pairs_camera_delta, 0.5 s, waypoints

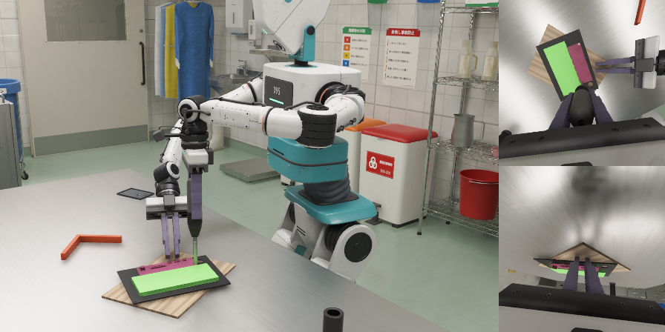R -207 234 1450, 14 82 -56, 98 -4 20, 13. L -136 113 1352, -1 96 27, -24 -27 93, 38. Base. Camera 1400, 1 -96 -27

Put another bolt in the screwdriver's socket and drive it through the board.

R: position x=+0 y=+2 z=+1 rotation rx=+0.2 ry=+0.0 rz=+0.0 | L: position x=+0 y=+6 z=+2 rotation rx=-0.1 ry=+0.0 rz=-0.1 grip=-10 | base forward=+0 left=+0 turn_left=+0.0
